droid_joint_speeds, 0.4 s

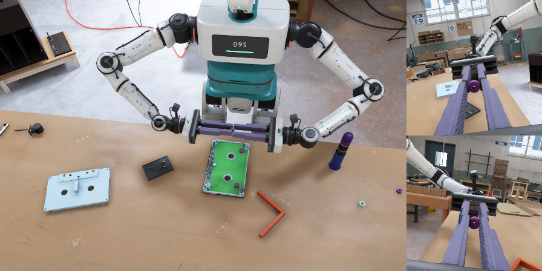R joints 73 57 -104 110 13 38 -129, 385 -10 223, 0 100 0, 100 0 0, 18. L joints 39 55 -62 109 157 -42 80, 385 16 221, -1 -100 0, -100 1 0, 25. Torso joints 342. Base. Camera 1151 72 1210, -59 -14 -80, -16 99 -5

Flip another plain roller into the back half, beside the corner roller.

[0.00, 0.00, 0.00, 0.00, 0.00, 0.00, 0.00, 0.78, 0.00, 0.00, 0.00, 0.00, 0.00, 0.00, 0.00, 1.00, 0.000, 0.000, 0.000, 0.000]
